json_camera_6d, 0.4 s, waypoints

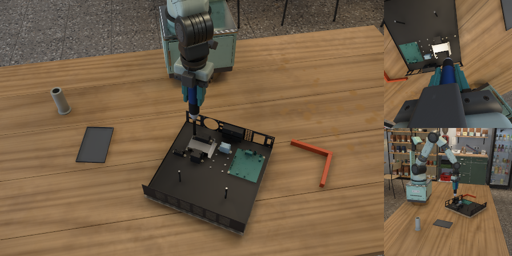R 6 -85 947, 0 66 75, -92 -30 27, 32. Camera 892, -2 -64 -76
{"arm": {"position": [0.006, -0.085, 0.947], "rotation": [-0.398, 0.688, -0.607, -0.917, -0.296, 0.267], "gripper": 0.032}}

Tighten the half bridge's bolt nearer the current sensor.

{"arm": {"position": [0.008, -0.086, 0.946], "rotation": [-0.397, 0.687, -0.609, -0.918, -0.294, 0.267], "gripper": 0.022}}
